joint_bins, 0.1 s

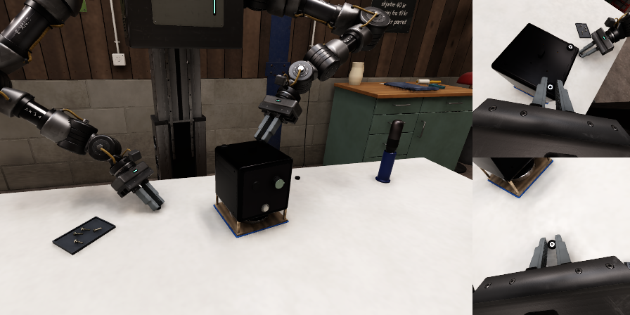R joints 19 48 -93 106 17 -24 -143, 325 -171 16, 47 53 -71, 74 -67 0, 17. L joints 67 50 -109 125 -17 -22 -116, 395 119 203, 22 -67 -71, -95 -31 0, 17. Torso joints 877. Base. Camera 1010 -241 447, -83 38 -40, 41 91 2

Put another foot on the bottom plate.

128 128 128 128 128 128 128 0 128 128 128 128 128 128 128 72 128 128 128 128
